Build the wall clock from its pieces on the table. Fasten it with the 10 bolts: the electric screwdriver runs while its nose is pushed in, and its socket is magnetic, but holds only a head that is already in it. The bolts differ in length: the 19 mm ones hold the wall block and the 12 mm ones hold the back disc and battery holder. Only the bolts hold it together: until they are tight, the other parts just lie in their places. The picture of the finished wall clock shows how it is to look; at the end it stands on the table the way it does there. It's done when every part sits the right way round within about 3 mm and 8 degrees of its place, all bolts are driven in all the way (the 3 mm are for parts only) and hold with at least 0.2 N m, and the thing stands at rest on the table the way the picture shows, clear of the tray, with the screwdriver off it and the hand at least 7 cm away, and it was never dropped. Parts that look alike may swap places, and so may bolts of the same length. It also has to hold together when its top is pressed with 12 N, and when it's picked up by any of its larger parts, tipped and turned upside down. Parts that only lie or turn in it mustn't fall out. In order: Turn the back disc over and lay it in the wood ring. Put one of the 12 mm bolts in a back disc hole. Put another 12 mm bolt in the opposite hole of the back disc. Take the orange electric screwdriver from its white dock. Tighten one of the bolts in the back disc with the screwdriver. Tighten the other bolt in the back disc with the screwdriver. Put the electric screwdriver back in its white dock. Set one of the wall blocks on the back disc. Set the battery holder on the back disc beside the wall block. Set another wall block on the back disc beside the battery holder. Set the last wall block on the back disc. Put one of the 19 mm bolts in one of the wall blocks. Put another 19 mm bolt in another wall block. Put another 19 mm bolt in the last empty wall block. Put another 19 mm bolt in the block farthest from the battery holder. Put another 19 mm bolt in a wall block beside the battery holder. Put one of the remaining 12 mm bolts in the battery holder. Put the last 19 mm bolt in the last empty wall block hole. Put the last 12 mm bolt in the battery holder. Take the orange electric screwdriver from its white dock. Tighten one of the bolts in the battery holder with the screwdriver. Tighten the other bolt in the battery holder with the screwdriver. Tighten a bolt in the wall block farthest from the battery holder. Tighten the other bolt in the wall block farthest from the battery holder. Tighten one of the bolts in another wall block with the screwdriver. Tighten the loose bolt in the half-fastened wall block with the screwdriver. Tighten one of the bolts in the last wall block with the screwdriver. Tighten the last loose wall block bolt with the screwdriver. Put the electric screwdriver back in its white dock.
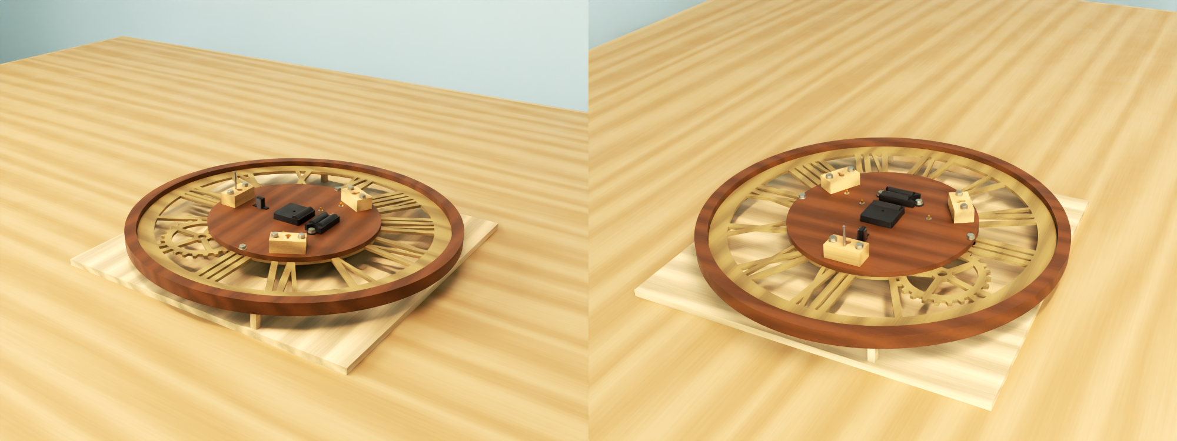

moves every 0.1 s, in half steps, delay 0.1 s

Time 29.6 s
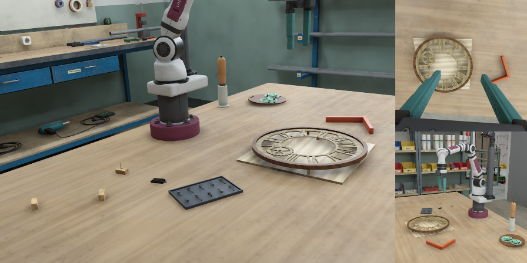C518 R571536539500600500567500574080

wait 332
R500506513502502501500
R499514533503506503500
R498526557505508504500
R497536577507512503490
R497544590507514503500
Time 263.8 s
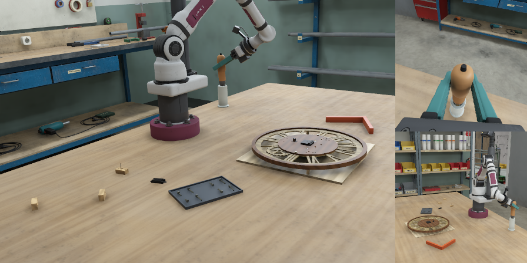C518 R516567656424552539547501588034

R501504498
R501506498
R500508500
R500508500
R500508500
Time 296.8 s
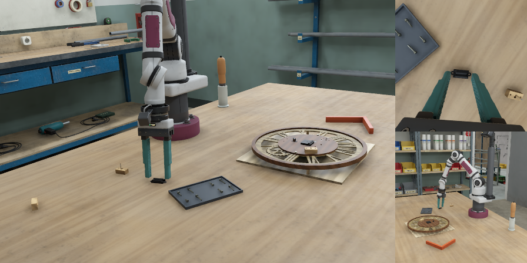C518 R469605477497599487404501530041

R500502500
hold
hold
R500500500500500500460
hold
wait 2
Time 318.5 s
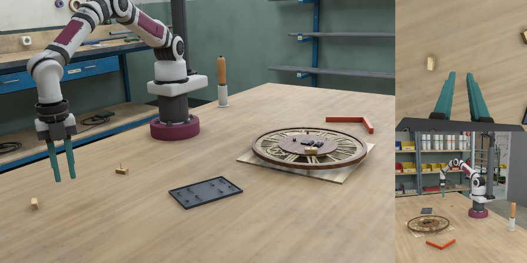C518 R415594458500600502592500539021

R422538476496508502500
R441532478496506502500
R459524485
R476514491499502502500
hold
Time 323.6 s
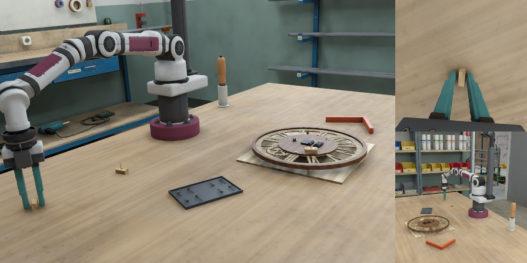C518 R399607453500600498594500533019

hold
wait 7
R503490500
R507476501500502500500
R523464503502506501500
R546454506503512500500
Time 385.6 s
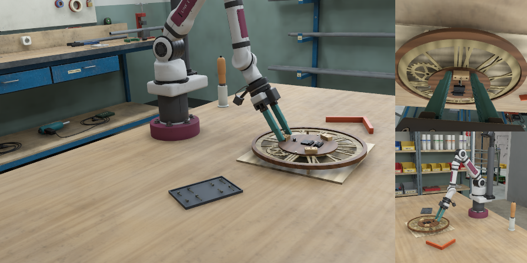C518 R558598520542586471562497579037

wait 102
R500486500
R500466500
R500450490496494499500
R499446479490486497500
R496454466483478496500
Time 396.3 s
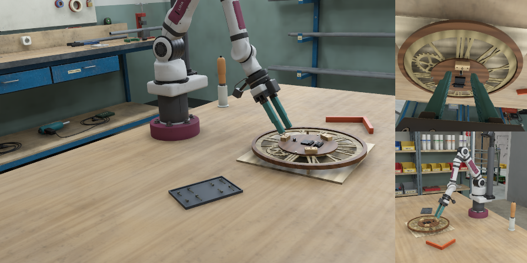C518 R558590518543585470559498581037

R493468458478472495497
R492480452478470495507
R489484450478468495504
R487486449478468495500
R486488447479468494496
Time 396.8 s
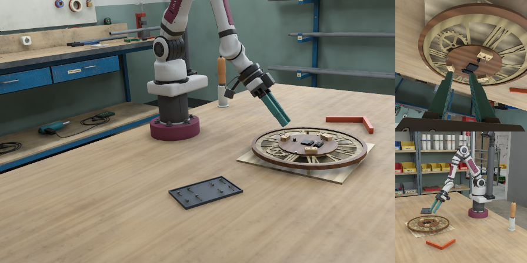C518 R556583507555577469536512593031

R485490449481468495500
R483490451481468495497
R481492454481468495500
R477494456483468496497
R475498457484466497500
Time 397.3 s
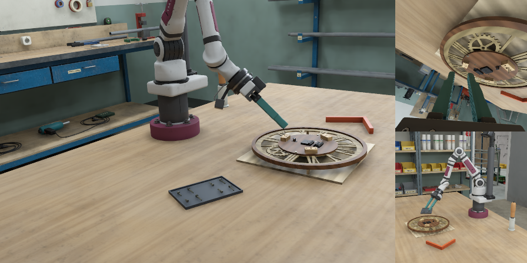C518 R551581494568569475508526596022

R475502457484466497500
R476504460484466497500
R475504464483466499496
R475506467483466502500
R478506470485466503497
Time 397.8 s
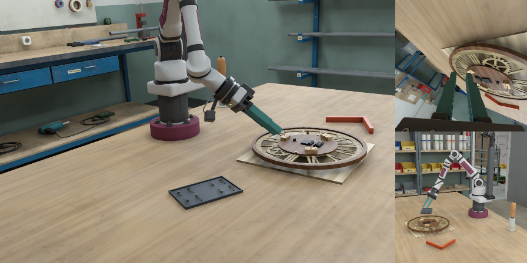C518 R545582484575565489478540589018

R477506471483466505500
R476506473485466506500
R473508473484466507500
R474510474484468507497
R473512476485468509507
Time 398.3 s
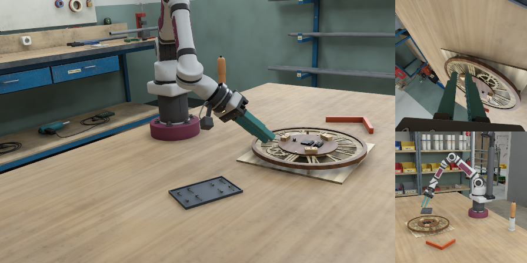C518 R538584477573568503450550571012

R474512479486468511500
R474514479484468513500
R472514477486468514500
R471514479486468514500
R472514480487468516500
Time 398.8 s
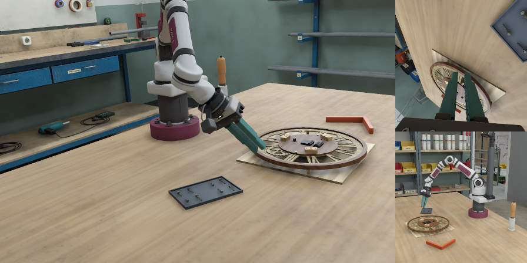C518 R531587471563576515427551546012

R472514480486468517500
R471516482486468520500
R469514481488470521500
R471514479489470520500
R471516479491470521500
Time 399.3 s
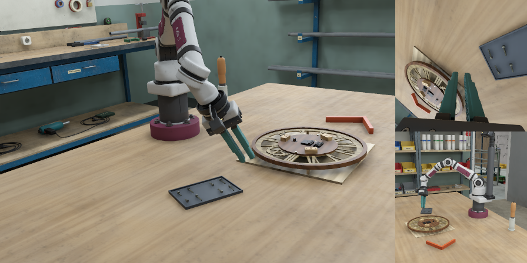C518 R523591466544587522410541517012

R468518479490470522500
R468518479491470524500
R468520479493470525500
R467520481491472527500
R467520481491474527500
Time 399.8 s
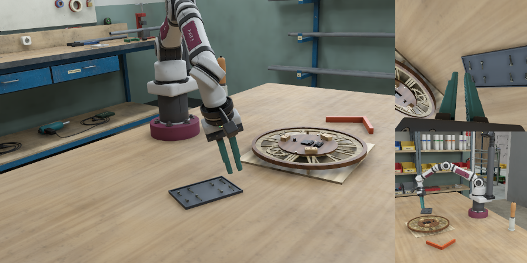C518 R515596461519595524403522488012

R467522481494474526500
R468522482496476525500
R474522487496482517500
R485522493497488510500
R494516498498494506500
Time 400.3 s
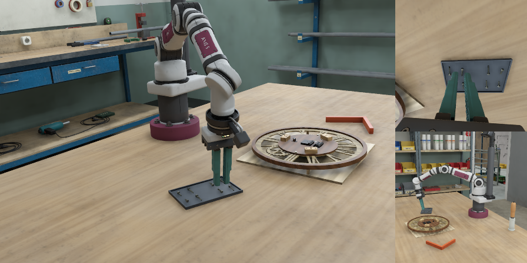C518 R507601457495597522405503468012

hold
hold
hold
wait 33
R501502498497500500500
R504504495494498498500
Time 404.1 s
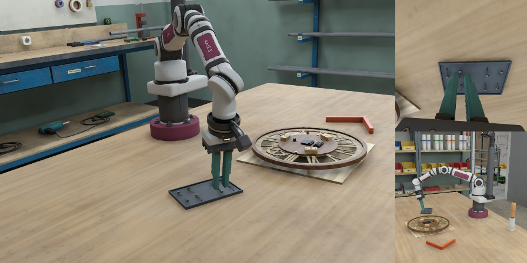C518 R507602456493598521406501467012

R504504495493498497500
R502504494490498497500
R502506494490498497500
R504506495491498498500
R503506497494498498500
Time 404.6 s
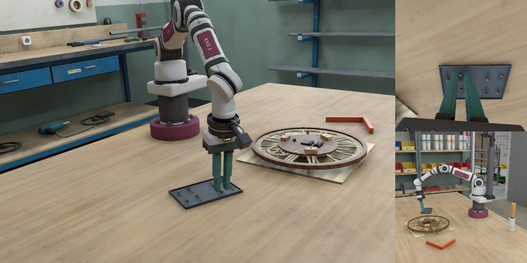C518 R508604455495599514406500465012

R501506498
R500508500
R500508500
R500508500
R500506500
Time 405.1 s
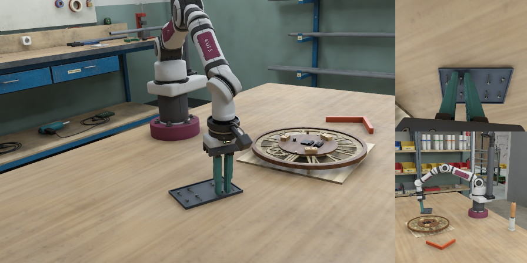C518 R508606455496599511407500464012

R500504500
hold
hold
hold
hold
R500504500500500500488
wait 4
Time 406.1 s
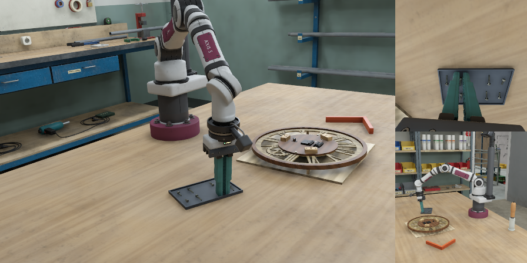C518 R508606455496599511407500464006

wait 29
R502500501
R503488503501498498500
R508474506502494494500
R518470512504486485500
R527474517508480478500
R532478521509476473500
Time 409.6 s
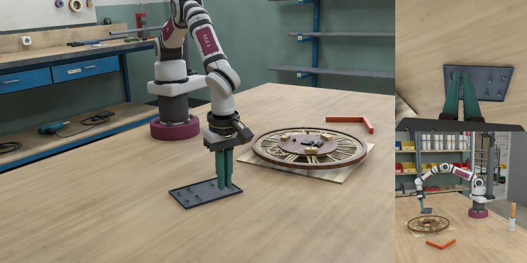C518 R510602456500599512409505460006

R535480523507474472500
R537482525505474471500
R538484523507476469500
R536486522505476468500
R535486523502476468500
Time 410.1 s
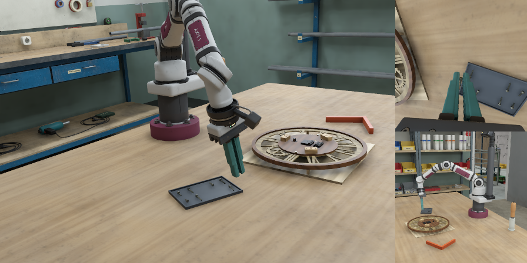C518 R519597462521596520424529442006

R537484525500478469500
R538484523500478469500
R538486523501478467500
R535488523499478466500
R535488523496480466500
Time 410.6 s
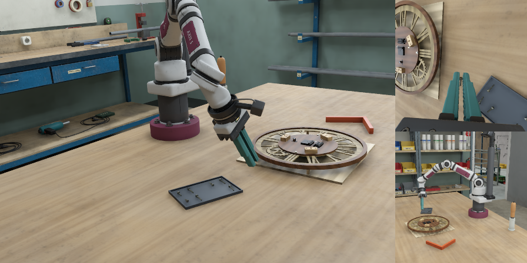C518 R529593468542587526448547428006

R535488523495482465500
R535486523494484467500
R536486526494484467500
R536488526492484465500
R536490526490486464500
